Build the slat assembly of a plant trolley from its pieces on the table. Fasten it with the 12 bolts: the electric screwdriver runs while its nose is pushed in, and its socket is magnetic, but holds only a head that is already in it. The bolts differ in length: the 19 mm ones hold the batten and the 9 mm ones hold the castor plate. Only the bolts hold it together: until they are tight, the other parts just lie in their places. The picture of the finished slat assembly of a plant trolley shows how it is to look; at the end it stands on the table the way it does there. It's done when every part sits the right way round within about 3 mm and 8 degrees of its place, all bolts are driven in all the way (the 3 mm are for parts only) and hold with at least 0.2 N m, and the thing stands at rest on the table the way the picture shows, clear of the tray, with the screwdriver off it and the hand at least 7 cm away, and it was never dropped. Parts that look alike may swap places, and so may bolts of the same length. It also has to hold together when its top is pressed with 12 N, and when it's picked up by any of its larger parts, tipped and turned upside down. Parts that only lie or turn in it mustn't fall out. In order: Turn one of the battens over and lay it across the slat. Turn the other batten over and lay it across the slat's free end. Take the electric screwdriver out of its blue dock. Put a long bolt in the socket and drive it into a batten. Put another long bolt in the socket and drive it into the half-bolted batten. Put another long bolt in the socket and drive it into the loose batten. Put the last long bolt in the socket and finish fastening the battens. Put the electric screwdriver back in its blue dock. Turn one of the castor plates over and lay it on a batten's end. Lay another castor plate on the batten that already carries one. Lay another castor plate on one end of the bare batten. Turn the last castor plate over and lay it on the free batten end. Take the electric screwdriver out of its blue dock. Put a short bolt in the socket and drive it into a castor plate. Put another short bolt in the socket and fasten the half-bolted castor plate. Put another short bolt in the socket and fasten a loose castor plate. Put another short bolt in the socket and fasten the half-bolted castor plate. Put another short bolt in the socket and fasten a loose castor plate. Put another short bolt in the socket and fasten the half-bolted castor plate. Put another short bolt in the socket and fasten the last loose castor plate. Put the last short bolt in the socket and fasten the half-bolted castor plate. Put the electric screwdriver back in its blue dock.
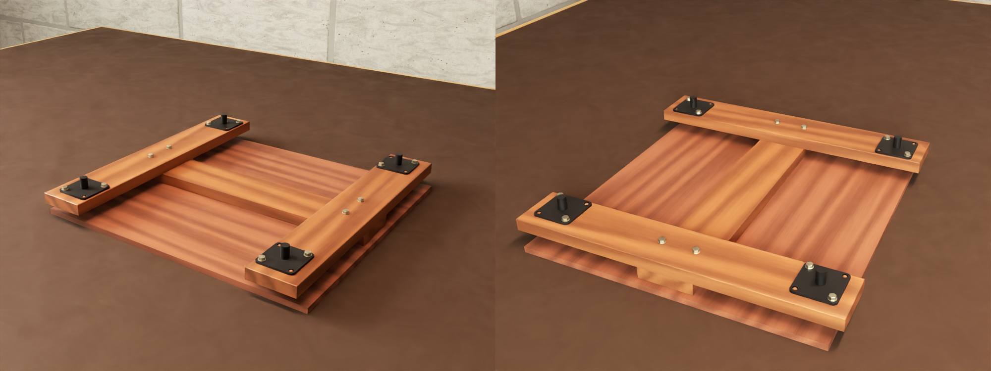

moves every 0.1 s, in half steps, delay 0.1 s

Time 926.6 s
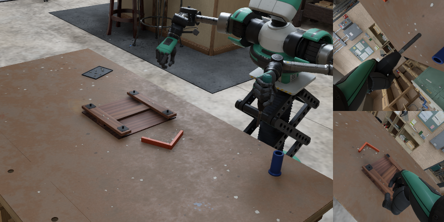C528 R512695728500600500443500418008t517531607i518564608m506543574r490540566l479539560e537663831 L600672609521512403596479518000t536436603i520464573m505464573r491469571l478471570e697658651

L444500593500528500500
L445502588500528500500
L453502574500524500500e470488496
L467498555500518500500
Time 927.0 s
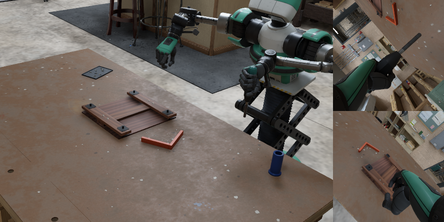C528 R512695728500600500443500418008t517531607i518564608m506543574r490540566l479539560e537664831 L588673628501511401598479498000t536436602i520464573m505464573r491469571l478471569e692656650

L480496533500512500500
L491496515
hold
hold
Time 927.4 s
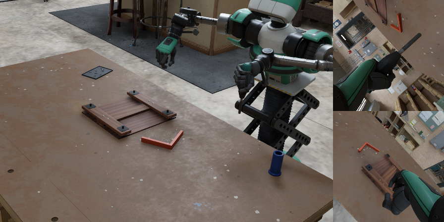C528 R512695728500600500443500418008t517531607i518564608m506543574r490540566l479539560e537664831 L584673634494510401597479492000t536436602i520464573m505464573r491469571l478471569e688655650

L500496500503500499500
hold
L502496501
Ll500489475
B500498500
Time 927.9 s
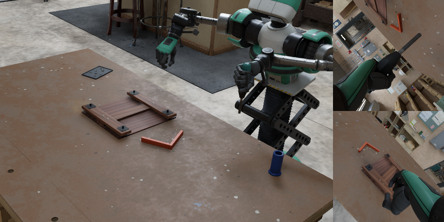C528 R512695728500600500443500418008t517531607i518564608m506543574r490540566l479539560e537664831 L584673633494510401597479492000t536436602i520464573m505464573r491469571l478471569e688655650

B502492500
B503482500
Ll499489475 B505472500
B507464501
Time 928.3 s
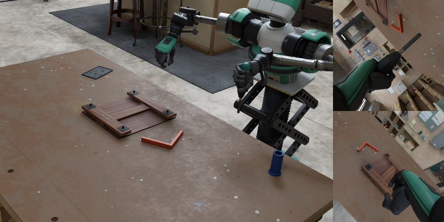C528 R511695729500600500443500418008t517531607i518564608m506543574r490540566l479539560e534664833 L583673634494510401597479492000t536436602i520464573m505464573r491469571l479470570e686655652

B508456501
B509448501
B511442500
B512437500
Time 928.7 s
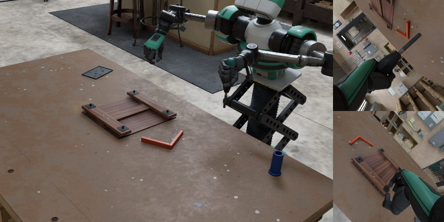C528 R495695741500600500443500418008t517531607i518564608m506543574r490540566l479539560e520664845 L568673647494510401597479492000t536436602i520464573m505464573r491469571l478471569e672655664

B512433501
B512431501
B513430501
B513430501
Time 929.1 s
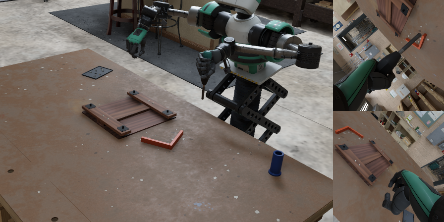C528 R473695759500600500443500418008t517531607i518564608m506543574r490540566l479539560e498664862 L546673665494510401597479492000t536436602i520464573m505464573r491469571l478471569e650655682

B513431501
B512434500
B511439501
B510445501
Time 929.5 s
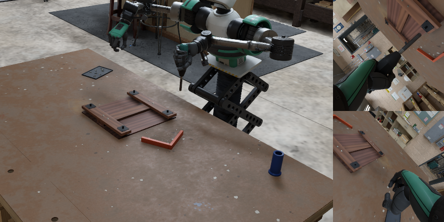C528 R453695775500600500444500417008t517531607i518564608m506543574r490540566l479539560e475664880 L526673681494510401597479492000t536436602i520464573m505464573r491469571l478471569e627655700

B509452500
B507459500
B506467500
B504477501
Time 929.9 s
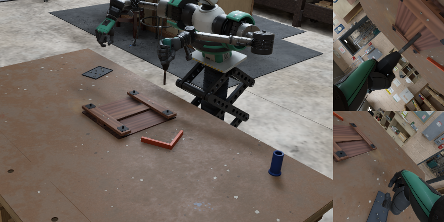C528 R433695790500600500444500417008t517531607i518564608m506543574r490540566l479539560e458664893 L506673696494510401597479492000t536436602i520464573m505464573r491469571l478471569e611655713

B502487500
hold
hold
hold
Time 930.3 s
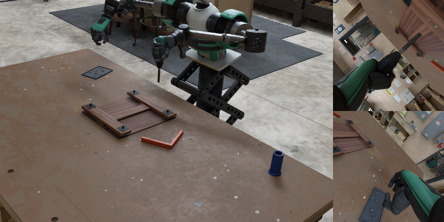C528 R428695794500600500444500417008t517531607i518564608m506543574r490540566l479539560e453664897 L501673701495510401597479492000t536436602i520464573m505464573r491469571l478471569e606655718

Ll498489475
hold
hold
L502498501l499489475
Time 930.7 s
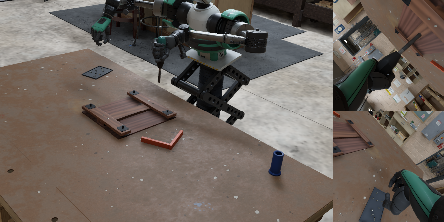C528 R429695794500600500444500417008t517531607i518564608m506543574r490540566l479539560e453664897 L502673700494510401597479492000t536436602i520464573m505464573r491469571l478471569e606655718

hold
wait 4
Ll499489475
hold
hold
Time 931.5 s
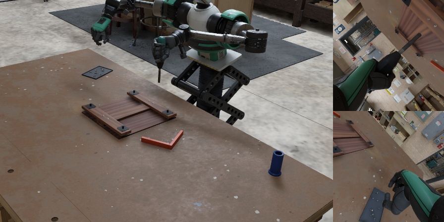C528 R429695794500600500444500417008t517531607i518564608m506543574r490540566l479539560e453664897 L502673700494510401597479492000t536436602i520464573m505464573r491469571l478471569e606655717

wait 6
Li501492479
Lr499492476
Lt497490494l500489475
hold
hold
hold
Ll499489475
hold
hold
hold
hold
hold
Lt498490494
R501500503i500499499
R498516508499498497500
R494536517497496493500t500502500i500498500
R490558532495492490500t500502499i500498500m500500499r500500499
R487572541492490486500t500503498i500498499m500500497r500500497l500500498
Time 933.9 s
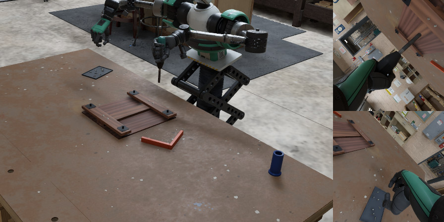C528 R428699796502600499445501416007t517531607i518563608m506543574r490540566l479539560e454665899 L502673700494510401597479492000t536436603i520464573m505464573r491469571l478471569e606655717

R484580546492490486500i500497499l501500497 Li500492479
R481580547492490486500i500498499m500500497r500500497 Lt498490493
R483580544492490486500t500501500m500500497r500500497l501500497
R485580537492490486500i500499500m500500497 Ll499489475
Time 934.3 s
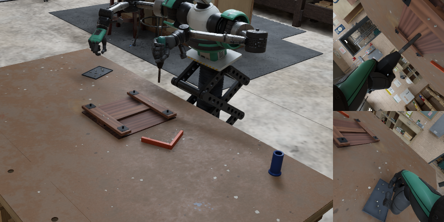C528 R426713803511599495451501413003t517534605i518560607m506543572r490540563l479539557e458669908 L502673700494510401597479492000t536436603i520464573m505464573r491469571l478471569e606655717

R489568526493492489500t500501500m500500497r500501498l500501498
R493554515495496492500t500502500i500498500m500501498
R497542505m500501498r500501499
R500534500r500501499l500501499
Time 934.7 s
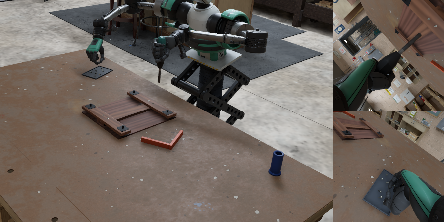C528 R423730810521597491457501410001t517535605i518559607m507544567r490541560l479540554e460672911 L502673700494510401597479492000t536435602i520464573m505464573r491469571l478471569e606655717

R501520498t500502500i500499500
Ri500499500
Ri500499500
Ri500499500
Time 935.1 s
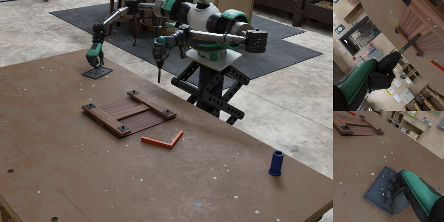C528 R423735810521597491457501410000t517537605i519557607m507544566r490542559l479541554e460673910 L502673700494510401597479492000t536435602i520464573m505464573r491469571l478471569e606655717

Rt500498501i500501501m500499508r500497504l501497504
hold
Rm500500503r500498504 Lt497490494
Rm500500502l500500502
Rr500500502
Rr500501501
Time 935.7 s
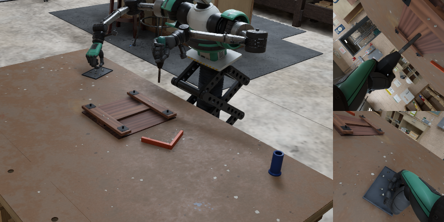C528 R423734810521597491457501410000t517536606i519558608m507543573r490539564l480538558e460673910 L502673700494510401597479492000t536436603i520464573m505464573r491469571l478471569e606655717

Rr500501501l500501501
hold
Rr500501501 Lt498490493
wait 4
Ll498489475
hold
hold
Ll499489475
hold
hold
hold
Lr500492476
Li501492479l499489475
hold
hold
hold
Lr499492476
hold
R504500500500498500500
R512502496500496500500 Lt498491494
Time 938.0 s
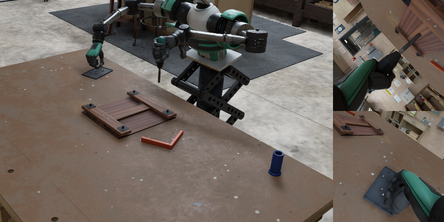C528 R423734810521597491457501410000t517536606i519558608m507543574r491541566l479539559e460673910 L502673700494510401597479492000t536435602i520464573m505464573r491469571l478471569e606655717

R518506490500494500500
R520508486500492500500
R519510488
R513512494499496502500 Ll500489475
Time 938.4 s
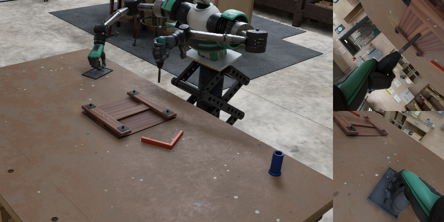C528 R426736807522597492461501408000t517536606i519558608m507543574r491541566l479539559e459674909 L502673700494510401597479492000t536435602i520464573m505464573r491469571l478471569e606655717

R507514500
R502514501500500500500e498496496
R499512502 Lt497491495l499489475
R497506501
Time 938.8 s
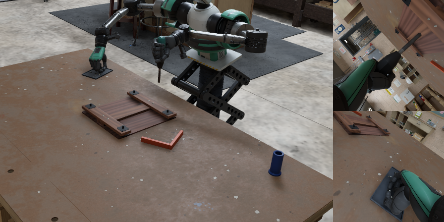C528 R427739807521597492462501408000t518536606i519558607m507543574r491541566l479539559e459674909 L502673700494510401597479492000t536435602i520464573m505464573r491469571l479471569e606655717

Rt500501500i500498500m500500499r499500499
Rt500502499i500498499m500500497r499500497l500500498
hold
Ri500499500m500500497r500500497l500500497
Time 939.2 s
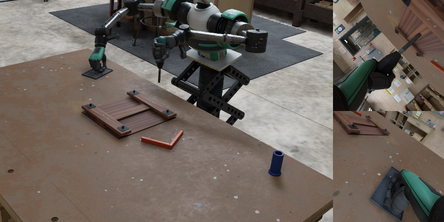C528 R427739807521597492462501408000t518537605i519556607m507543573r490541565l479539559e459674908 L502673700494510401597479492000t536436603i520464573m505464573r491469571l478471569e606655718

Rt500501500i500499500m500500497r500500497
R502504501t500502500m500500497l500500498
Ri500499500m500500497r500500497l500500498 Li500492479
Ri500499500m500500497l500501498 Lt498490494
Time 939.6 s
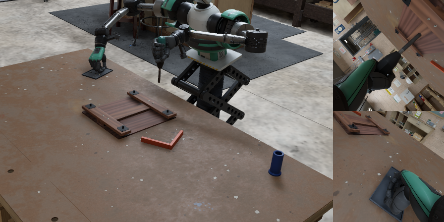C528 R427739807521597492461501408000t518539604i519555606m507543569r490540561l479539555e459674908 L502673700494510401597479492000t536436603i520464573m505464573r491469571l478471569e606655717

Rt500501500i500499500m500500497r500501498l500501498
Rt500501500m500501498r500501498
Ri500499500m500501498l500501499
Rr500501499l500501499
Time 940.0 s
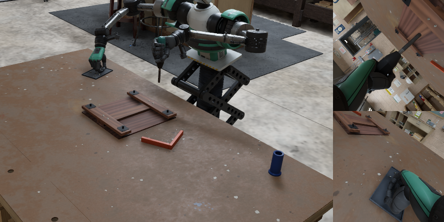C528 R427739807521597492461501408000t518540604i519554606m507544565r490541558l479540553e459674908 L502673700494510401597479492000t536436603i520464573m505464573r491469571l478471569e606655718

Lr499492476
Rr500501499
Rt500501500 Lt497490493l499489475
hold
hold
Lt498490493
hold
hold
hold
hold
hold
hold
Lt498491494
hold
hold
hold
hold
hold
hold
Lt498491495
hold
hold
Li501492479
hold
hold
Lt497490494
hold
hold
hold
hold
hold
hold
Lt498490493
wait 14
Ll498489475
Lt497490494
hold
Ll499489475
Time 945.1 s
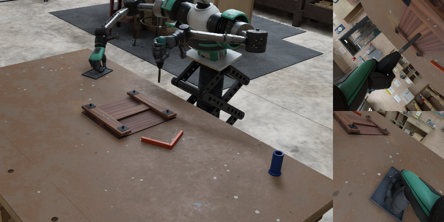C528 R427739807521597492461501408000t518540604i519554606m507544564r490542557l478541552e459674908 L502673700494510401597479492000t536436603i520464573m505464573r491469571l478471569e606655718

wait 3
Li500492479
hold
Ll499489475
R502496501 L489502507507506500500
R502488501 L469510516514514499500t498490493
R503470499i500498500 L450518526524524498500
R504456498499498502500t500501500 L437524532533532496500
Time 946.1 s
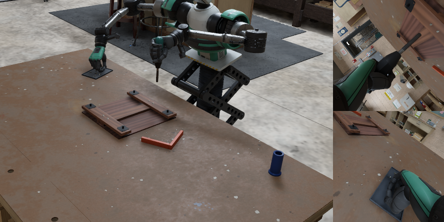C528 R427738807521597492462501408000t518540604i519554606m507544564r490542557l478541552e459674909 L497675702488516402597479485000t536435602i520464573m505464573r491469571l478471569e605655717

R507458492496494502500 L431528538537536497500
R513476489493486503500t500502499 L427532540539538498500
R516488484491482507500i500498499 L424534541542540497500r500492476e471496499
R519492481490480508500 L421532541542540497500
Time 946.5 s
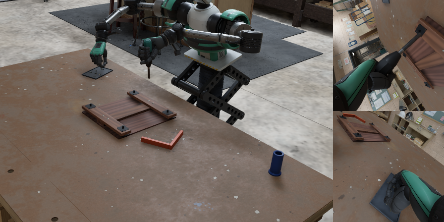C528 R429731805520598491468497405000t518540605i519553607m507544564r490542557l478541552e459673909 L481683710465540415589484456000t536435602i520464573m505465573r491469571l478471569e600655717

R521492480489480507500 L421530541540540499500
R521494480490482505500 L420534540542542497500
R521496480490482505500 L419534538539542498500
R522494478489480507500 L419536538539540498500
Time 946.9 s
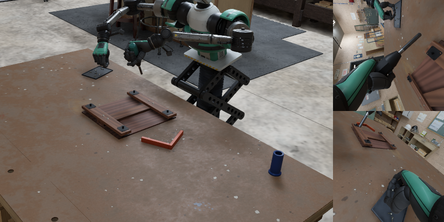C528 R433729800516598486482489402000t518540605i519553607m507544564r490542557l478541552e459673909 L464691719446562443572498431000t536435602i519464573m505465573r491469571l479471569e590655717

R523494481490480508500 L422534537539538498500
R523494481490480508500 L425532536538536499500
R523494481490482505500 L436528529532532501500i501492479m500492477r499492476
R523494481490482505500 L452520522525524501500
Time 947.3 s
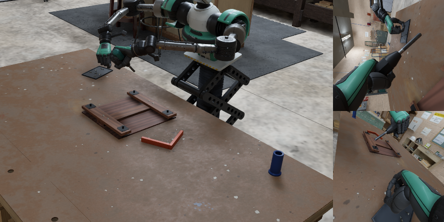C528 R438729796513597481497481402000t518540605i519553607m507544564r490542557l478541552e458674907 L447699727437573475552517416000t536435602i519464573m505465573r491469571l479471569e574665719

R525492482489480507500 L473508514514514499500l499488475
R525492482489480507500
R524492479489480507500 L501496503t497491494
R522494478491482507500t500502500 Ll499488475
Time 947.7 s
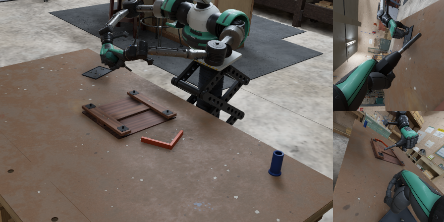C528 R442727792511596475512474404000t518540605i519553607m507544564r490542557l478541552e458676906 L442702730435575488545524414000t536435602i520464573m506465573r491470570l479471569e564673723

R521496480491482507500
R520494482489480507500
R521494480489480507500t500502499i501497499e493504484 Lt498491495
R521494480490480508500
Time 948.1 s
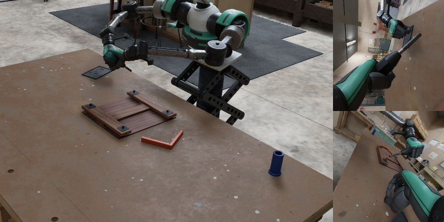C528 R447726787510595470527468409000t518540605i519553607m507544564r490542557l478541552e457678903 L442702730435575487545524414000t536435602i520464573m506465573r491470570l479471569e564673723

R523494481490482508500t500503499
R525494482489482507500
R523494481490480505500
R522496478491480507500 Lr498491476
